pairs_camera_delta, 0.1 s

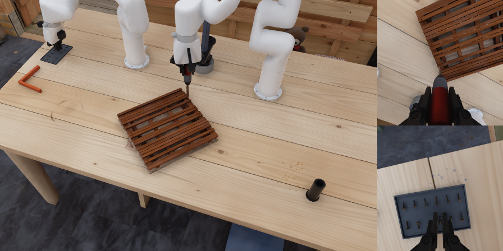R -661 -405 1702, -17 52 84, 53 -67 53, 8. L -4 -223 1317, 2 62 78, -99 14 -9, 32. Camera 1122, -1 -62 -78

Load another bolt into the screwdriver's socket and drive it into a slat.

R: position x=+0 y=+3 z=+4 rotation rx=+0.5 ry=-0.9 rz=-1.2 grip=+1 | L: position x=+0 y=+2 z=+2 grip=-32
